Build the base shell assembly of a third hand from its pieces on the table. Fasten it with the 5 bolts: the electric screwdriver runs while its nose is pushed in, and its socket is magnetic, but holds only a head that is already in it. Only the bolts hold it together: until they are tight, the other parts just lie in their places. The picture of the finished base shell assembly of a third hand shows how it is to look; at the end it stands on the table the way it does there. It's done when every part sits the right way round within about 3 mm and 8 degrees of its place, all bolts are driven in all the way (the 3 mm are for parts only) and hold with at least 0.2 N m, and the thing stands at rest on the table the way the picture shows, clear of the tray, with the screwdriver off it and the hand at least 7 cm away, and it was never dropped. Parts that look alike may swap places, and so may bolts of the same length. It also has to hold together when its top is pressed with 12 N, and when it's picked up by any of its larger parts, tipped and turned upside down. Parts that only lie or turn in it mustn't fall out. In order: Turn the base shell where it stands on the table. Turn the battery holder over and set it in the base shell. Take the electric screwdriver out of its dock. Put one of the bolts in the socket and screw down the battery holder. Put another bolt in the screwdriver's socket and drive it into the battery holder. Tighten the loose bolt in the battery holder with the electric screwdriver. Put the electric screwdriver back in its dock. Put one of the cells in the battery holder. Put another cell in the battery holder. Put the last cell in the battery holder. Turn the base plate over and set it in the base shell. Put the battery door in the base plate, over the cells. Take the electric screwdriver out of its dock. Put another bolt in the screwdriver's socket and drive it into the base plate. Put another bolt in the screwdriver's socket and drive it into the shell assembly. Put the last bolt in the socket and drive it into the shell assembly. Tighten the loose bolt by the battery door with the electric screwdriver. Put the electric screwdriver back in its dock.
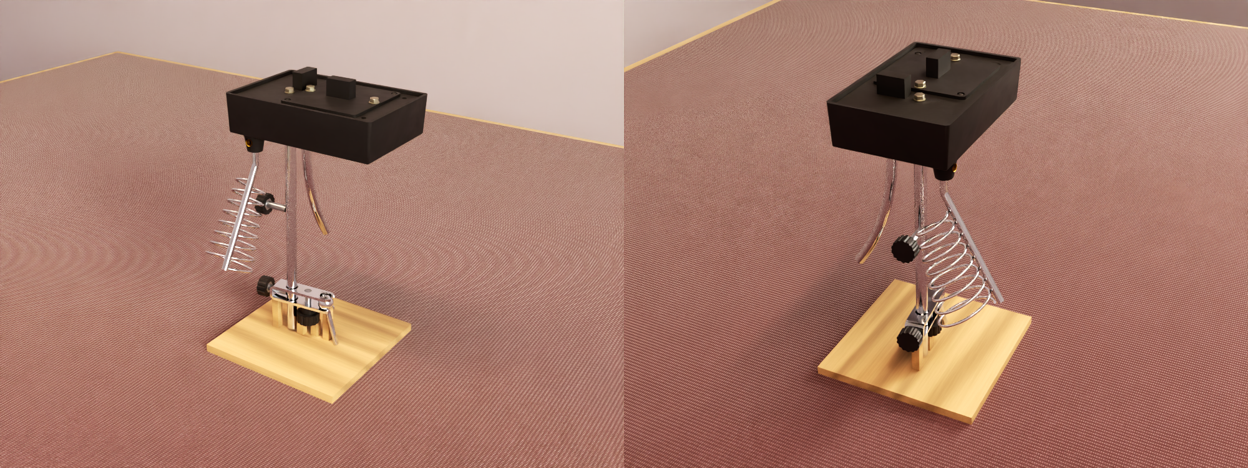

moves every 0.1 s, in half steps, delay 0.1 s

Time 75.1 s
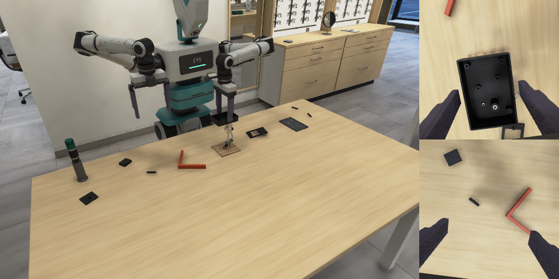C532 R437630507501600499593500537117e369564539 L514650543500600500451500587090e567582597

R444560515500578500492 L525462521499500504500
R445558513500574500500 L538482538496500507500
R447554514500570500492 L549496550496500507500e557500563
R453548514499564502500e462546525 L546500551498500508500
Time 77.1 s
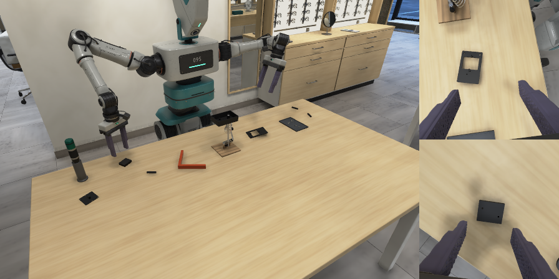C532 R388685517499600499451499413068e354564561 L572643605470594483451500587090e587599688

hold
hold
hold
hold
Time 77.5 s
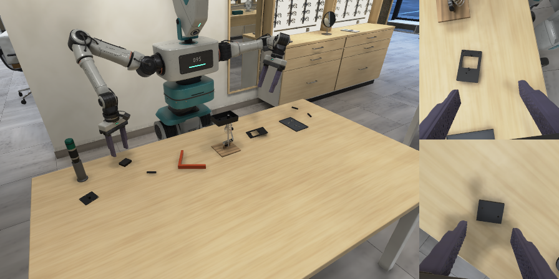C532 R388685517499600499451499413068e354564560 L572643605470594483451500587090e587599688

hold
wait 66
R499500502500506500494
R501500503501522498500
R503500505501542498482
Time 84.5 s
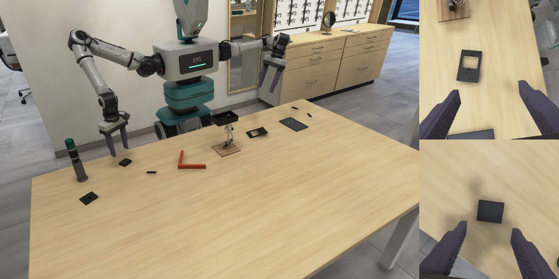C532 R388685517499600499448499415068e354564561 L572643605470594483451500587090e587599688

R502500507500564500500
R504500508500578500488
R504498508500584500500
R504498508500586500488
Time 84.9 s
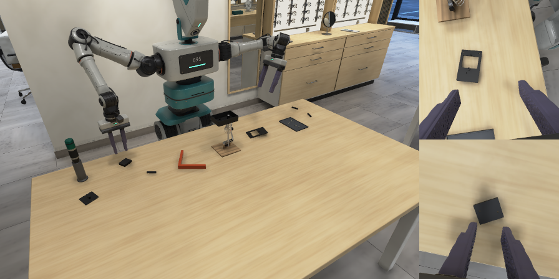C532 R387685519499600500413499451038e355563560 L572643605471594483451500587090e587599688

R504498508500588500500
R504500508500586500489
R504500508500582500500
R504500508500572500495
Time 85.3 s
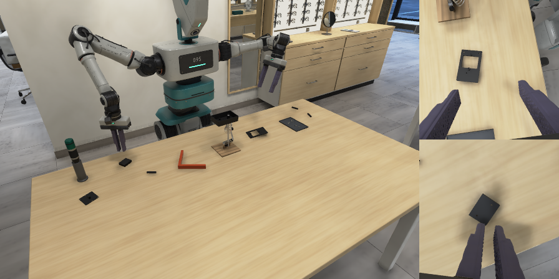C532 R387685521499600500401499515015e357560560 L572643605471594483451500587090e587599688

R502500507500554500500
R501500504500534500500
R501500503500516500500
hold
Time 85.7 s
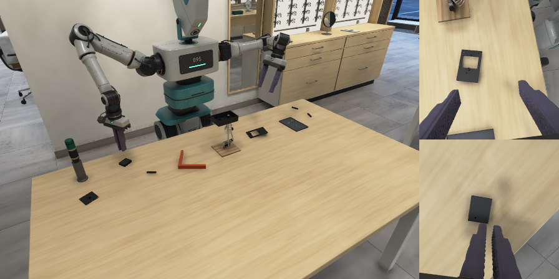C532 R387685523500600500413499549010e358558559 L572643605471594483451500587090e587599688

hold
hold
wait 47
R497508495
R494524487
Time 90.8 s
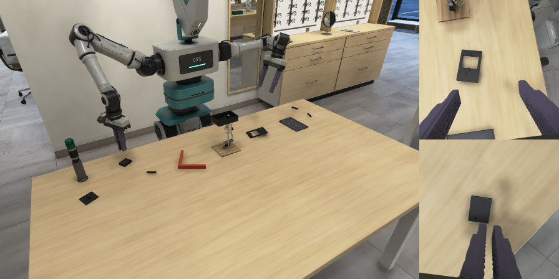C532 R388685523500600500413499549010e359558559 L572643605470594483451500587090e587599688

R491538482
R492544480
R492540485500500500500
R497532491
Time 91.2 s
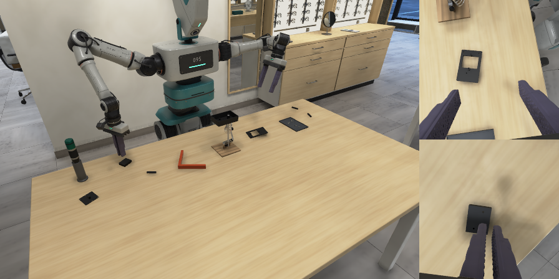C532 R386692519500600501413499549010e357564554 L572643605470594483451500587090e587599688

R499524496
R500520500
R500514500
R500510500
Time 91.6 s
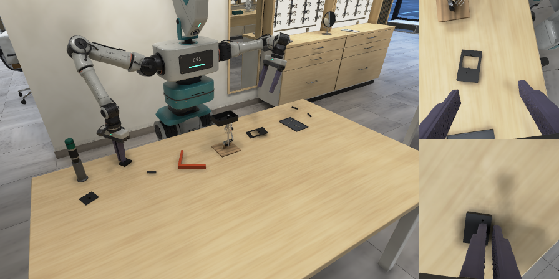C532 R386698518500600501413500549009e356569550 L572643605470594483451500587090e587599688

hold
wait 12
R499510502502500501490
hold
hold
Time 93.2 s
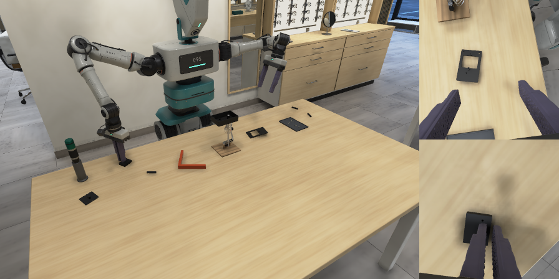C532 R386698518500600500413499549010e356569550 L572643605470594483451500587090e587599688

hold
hold
hold
hold
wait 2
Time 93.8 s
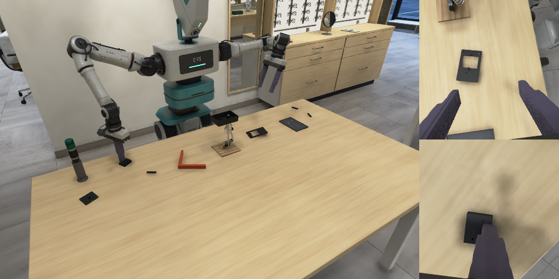C532 R386698518500600500413499549000e356569550 L572643605470594483451500587090e587599688

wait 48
R500504500
R502484501500498500500
R512462496500494500500
R535444490500488500500
R557440487500484500500
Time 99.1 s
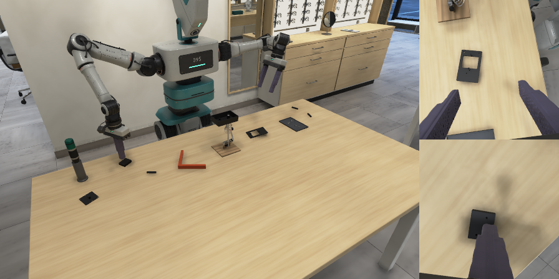C532 R388692517499600500411499546000e357567552 L572643605471594483451500587090e587599688

R574440486500478500500
R583442485501474498500
R584446488503474499500
R583450490500474500500
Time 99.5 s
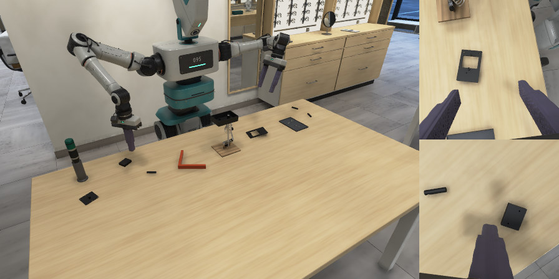C532 R407677513499600501404499528000e357568550 L572643605471594483451500587090e587599688

R584450494500474500500
R582456502501474498500
R575464508501478498500e513550454
R568470512501482498500e533502456
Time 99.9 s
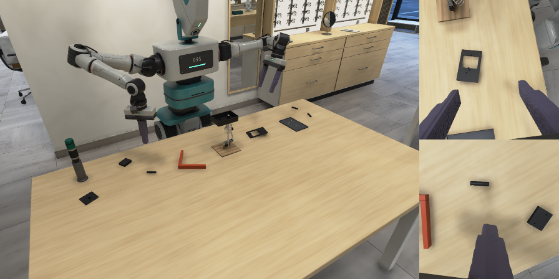C532 R423668513499600500401499511000e357576543 L572643605471594483451500587090e587599688

R573472514500480500500e562448459
R590470515500476500500
R603470521501474498500e592438457
R606468524501474496500
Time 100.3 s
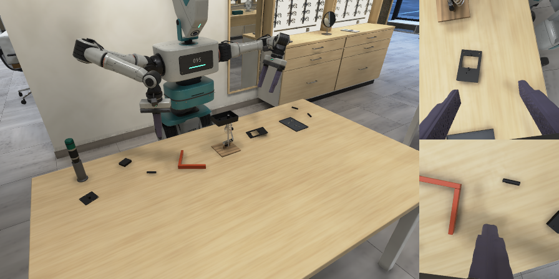C532 R440662516498600500400498494000e371568534 L572643605471594483451500587090e587600688

R603468526501474496500
R602466523499474496500e590462481
R601464520499474496500e578488475
R599464520501474498500e574510467
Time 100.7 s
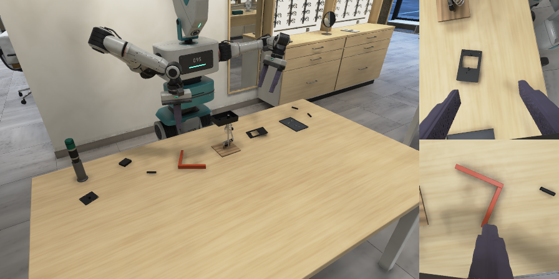C532 R466653522499600500404498472000e397557525 L572643605471594483451500587090e587599688

R599464520501474498500e576512473
R596466521501474498500e580506482
R582472519501478498500e566514484
R561482514501484498500e545540471
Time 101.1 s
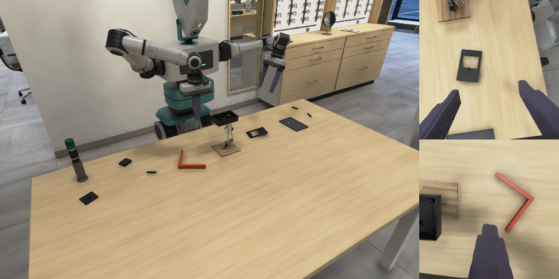C532 R484647526498600500410498456000e411558521 L572643605471594483451500587090e587600688

R537490508501492498500e525548470
hold
hold
hold
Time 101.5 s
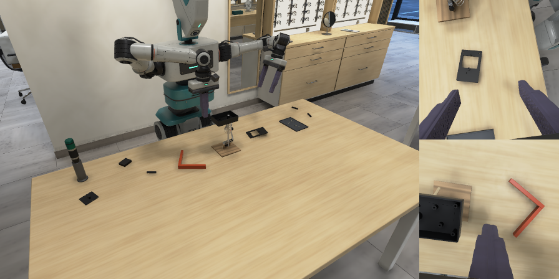C532 R491645527499600500412499452000e418566517 L572643605471594483451500587090e587600688

hold
hold
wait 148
R494502498500504500514
R474510496500518500507
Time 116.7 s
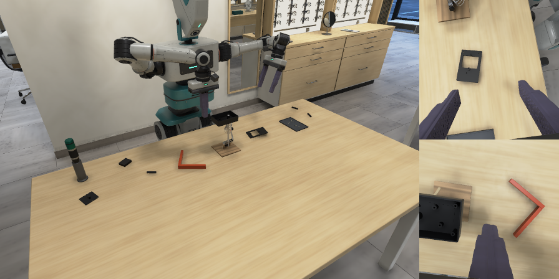C532 R491645527499600500412499452000e418565517 L572643605470594483451500587090e587600688

R451522490500536500511e451510496
R427534486500556500500
R410542485500570500516
R404538485500574500500e402526510
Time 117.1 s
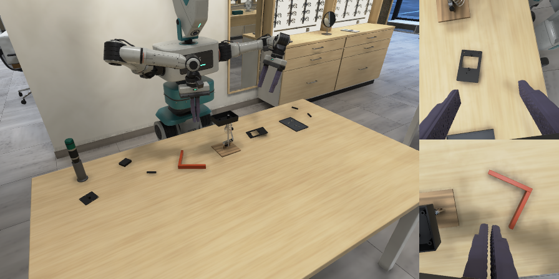C532 R475652525500600500400500491019e402568517 L572643605470594483451500587090e587600688

R400534484500576500507
R397538481499576502500
R400540478499576502508e400556530
R404542471499576502500
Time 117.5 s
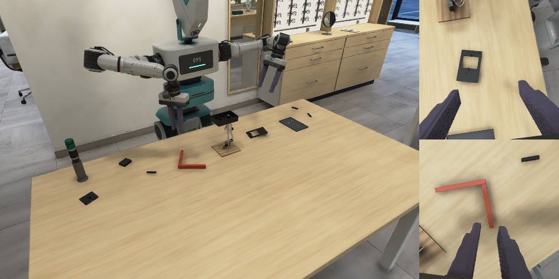C532 R455659522501600500409501540034e385574521 L572643605470594483451500587090e587599688

R406542465501576503508
R404542466501576503500
R400542471499576502508
R396544476499576504500
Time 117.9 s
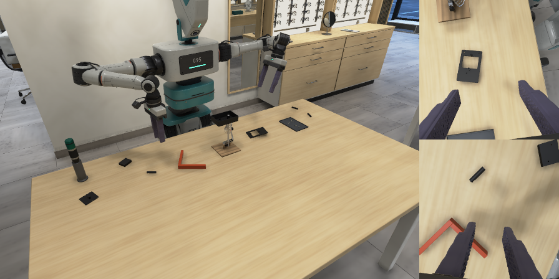C532 R434669517502600501446500584050e363592531 L572643605470594483451500587090e587600688

R392546483499578504507e441612590
R392544494499578504500 Le501496498
R394540503501576504507e469588606
R401538501501574503500
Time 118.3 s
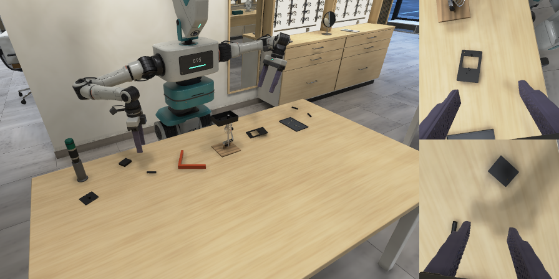C532 R409679516502600500510500600064e348621558 L572643605470594483451500587090e587599688

R412538498501566503504
R432528496501550504500
R457518496499534504500
R480510498499516504500
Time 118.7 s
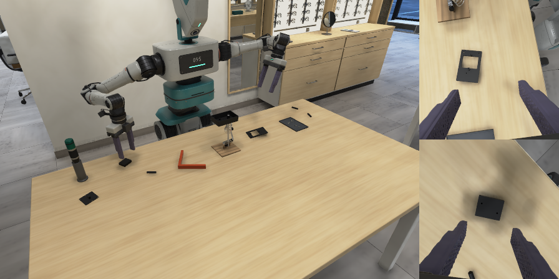C532 R395686516502600500545499589068e347630570 L572643605470594483451500587090e587599688

R492502498
hold
hold
hold
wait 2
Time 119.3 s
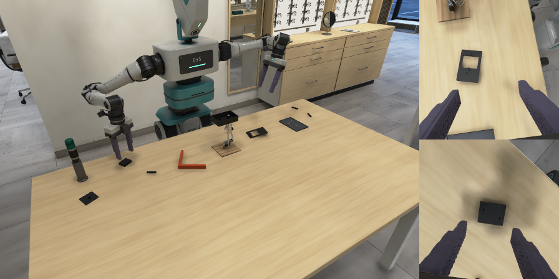C532 R394686516500600500549500587068e347631571 L572643605470594483451500587090e587599688

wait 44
R497508503
R491520508
R487534508e495502522
R487542506
